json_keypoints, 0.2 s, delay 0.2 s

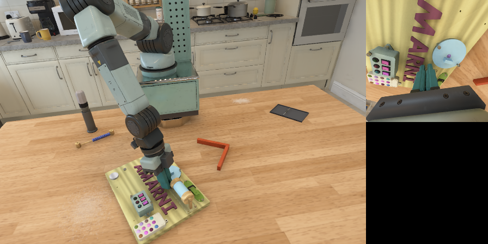R 452 -52 38, 14 17 -98, -81 58 -1, 6. Camera 945 -31 575, -84 8 -54, 13 99 -7
{"arm": {"points": [435.4, -72.2, 155.2, 462.7, -59.2, 38.3, 441.5, -44.0, 38.0]}}

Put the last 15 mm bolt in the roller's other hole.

{"arm": {"points": [435.0, -71.5, 151.2, 459.5, -56.8, 34.2, 443.1, -45.2, 34.0]}}
